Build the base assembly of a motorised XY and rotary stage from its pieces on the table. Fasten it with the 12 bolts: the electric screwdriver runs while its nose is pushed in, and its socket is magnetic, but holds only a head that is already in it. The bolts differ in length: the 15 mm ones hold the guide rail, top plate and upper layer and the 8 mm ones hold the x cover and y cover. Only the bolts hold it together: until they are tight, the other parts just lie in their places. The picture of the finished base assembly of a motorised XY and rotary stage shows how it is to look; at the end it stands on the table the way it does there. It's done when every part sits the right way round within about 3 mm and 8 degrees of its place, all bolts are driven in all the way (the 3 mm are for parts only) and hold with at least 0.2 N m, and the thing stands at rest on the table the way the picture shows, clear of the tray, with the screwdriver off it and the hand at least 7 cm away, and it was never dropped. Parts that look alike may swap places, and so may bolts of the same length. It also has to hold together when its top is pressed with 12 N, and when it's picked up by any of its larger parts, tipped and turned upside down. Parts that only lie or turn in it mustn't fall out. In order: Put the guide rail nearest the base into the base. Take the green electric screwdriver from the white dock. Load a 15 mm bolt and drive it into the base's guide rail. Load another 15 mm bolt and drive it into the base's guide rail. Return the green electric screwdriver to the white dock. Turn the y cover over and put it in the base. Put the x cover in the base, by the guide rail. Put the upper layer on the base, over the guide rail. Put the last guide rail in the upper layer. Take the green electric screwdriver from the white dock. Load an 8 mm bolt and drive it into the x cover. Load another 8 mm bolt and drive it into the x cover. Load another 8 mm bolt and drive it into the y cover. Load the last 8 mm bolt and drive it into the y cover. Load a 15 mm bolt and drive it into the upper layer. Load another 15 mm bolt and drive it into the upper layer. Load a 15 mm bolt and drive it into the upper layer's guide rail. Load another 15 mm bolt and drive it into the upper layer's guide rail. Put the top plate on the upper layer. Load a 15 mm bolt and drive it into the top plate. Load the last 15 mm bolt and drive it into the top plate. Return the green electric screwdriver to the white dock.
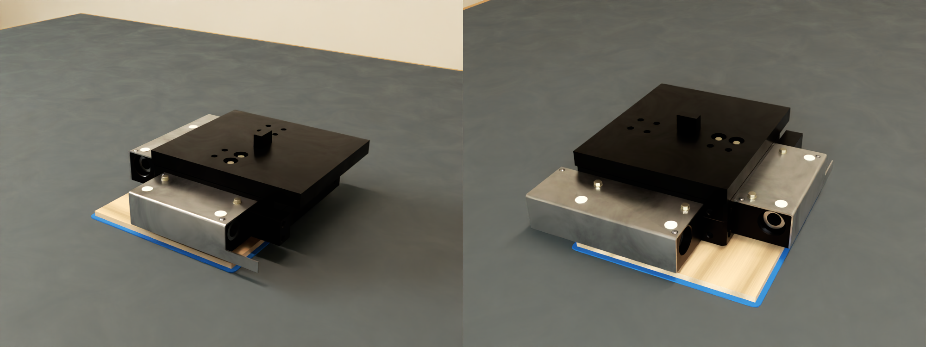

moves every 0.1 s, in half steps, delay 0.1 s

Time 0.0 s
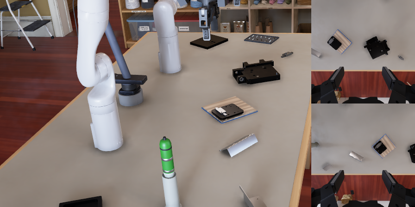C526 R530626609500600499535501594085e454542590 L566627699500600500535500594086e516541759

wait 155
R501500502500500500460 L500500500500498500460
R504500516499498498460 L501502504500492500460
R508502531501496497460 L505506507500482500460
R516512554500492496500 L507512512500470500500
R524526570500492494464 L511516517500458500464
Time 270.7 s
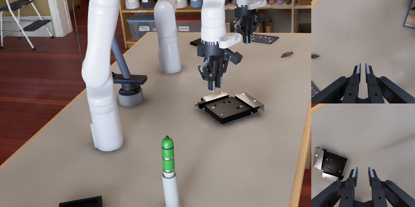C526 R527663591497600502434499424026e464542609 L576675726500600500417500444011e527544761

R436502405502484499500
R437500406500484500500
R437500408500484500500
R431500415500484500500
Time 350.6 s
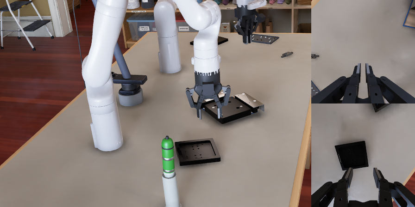C526 R522677579498600501600502495050e473545613 L576675726500600500417500444011e527544761

R495468481
R496484491500500500500
hold
hold
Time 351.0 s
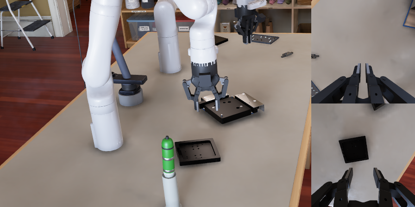C526 R521671576499600500600501494050e470544612 L576675726500600500417500444011e527544761

hold
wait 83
R499500498500502500500
R499502498
R499504496498504501500
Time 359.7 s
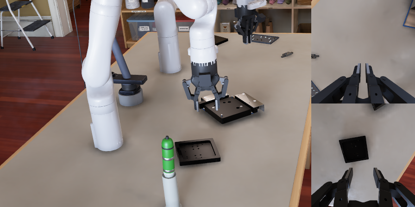C526 R521671576499600500600501493050e470544612 L576675726500600500417500444011e527544761

R497506497499506503500
R494506496499508503500
R493506494498508501500
R493508494498510501500e502500493
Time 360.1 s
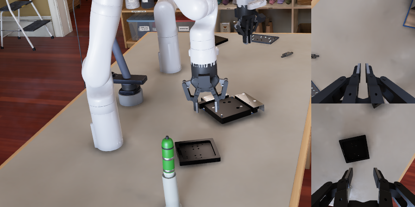C526 R520672575498600500599502489050e471544612 L576675726500600500417500444011e527544761

R493510494499510503500
R493510492499512503500e505502490
R491512493499514503500
R491512493498516501500e502500489
